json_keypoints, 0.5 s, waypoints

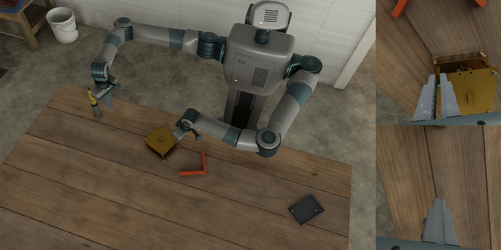R 442 -623 216, 0 0 -100, 95 -30 0, 0. L 435 -267 100, -11 -27 -96, 93 -36 0, 8. Base. Camera 1239 27 1468, -54 -16 -82, -32 95 2
{"right": {"points": [442.1, -623.6, 335.9, 432.6, -620.3, 215.9, 451.7, -626.3, 215.9]}, "left": {"points": [448.2, -234.7, 215.0, 448.4, -272.3, 100.2, 422.1, -262.2, 100.2]}, "base": [0.0, 0.0, 0.000]}

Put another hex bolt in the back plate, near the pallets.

{"right": {"points": [442.4, -623.4, 335.9, 432.7, -620.1, 215.9, 452.2, -626.2, 215.9]}, "left": {"points": [456.4, -212.8, 201.6, 446.0, -267.1, 94.6, 427.4, -259.9, 94.6]}, "base": [0.1, 0.1, 0.000]}
